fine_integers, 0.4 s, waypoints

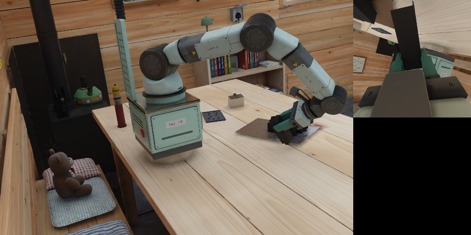R 356 -233 116, -37 78 -50, -67 -60 -44, 39. Camera -417 -1296 622, 32 89 -33, 92 -37 -11
35555,-23317,11593,-21240,6509,8679,3871

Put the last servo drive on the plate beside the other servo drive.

37214,-14618,13176,-18473,10271,12587,0
